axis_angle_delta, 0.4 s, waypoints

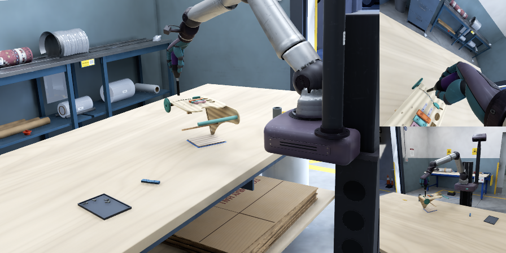R 715 -165 298, 1 -1 -100, 96 -29 1, 26, tips 15 26 124, 20 67 126, 4 66 125, -12 61 122, -28 62 109. Base. Camera -511 1321 622, 60 -75 -28, -79 -60 -6

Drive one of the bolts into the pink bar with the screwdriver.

position: -0.1 0.2 -1.0; gripper: 1.1; thumb: 0.4 3.4 -1.3; index: 0.0 -2.2 -0.7; middle: 0.0 -1.1 -0.4; ring: 0.0 0.0 0.0; little: 0.0 0.0 0.0
